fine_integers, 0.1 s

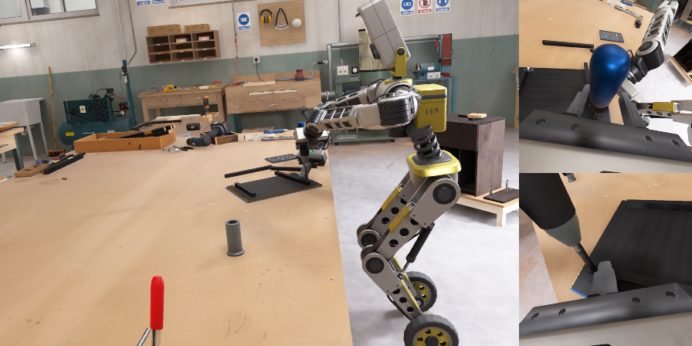R 417 140 37, 36 74 -57, 90 -44 0, 0. L 399 162 162, 24 -80 -55, -96 -30 1, 51. Base. Camera 317 1846 521, 15 -95 -26, -99 -13 -8
41749,13993,3716,-20515,-12799,-10774,0,39882,16228,16211,18993,-13934,10170,5059,0,0,0

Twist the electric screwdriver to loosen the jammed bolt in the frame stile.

41707,13640,1559,-21042,-12922,-10258,0,39901,16282,14674,18448,-14417,9898,5024,-3,0,0
